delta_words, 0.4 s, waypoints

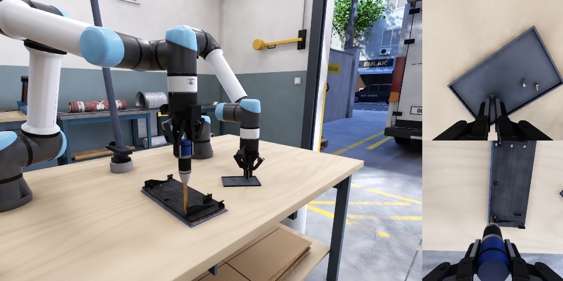R -73 163 637, 0 100 1, 71 -1 70, 35. L 152 346 937, 0 100 0, -86 0 52, 6. Camera 379, 0 22 98, 100 0 0

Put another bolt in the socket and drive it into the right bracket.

R down 2 cw 1 close 10 L ccw 1 open 2
